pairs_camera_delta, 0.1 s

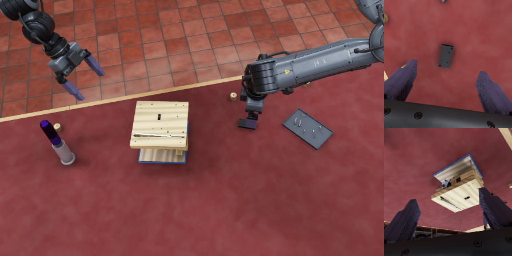R -307 -131 1098, 49 66 57, 46 -75 47, 94. L 196 -56 1168, 7 41 91, -21 90 -39, 94. Base. Camera 1078, -4 -54 -84

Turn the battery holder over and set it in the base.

R: position x=+0 y=+4 z=+6 | L: position x=+0 y=+4 z=+6 rotation rx=+0.0 ry=-0.1 rz=+0.0
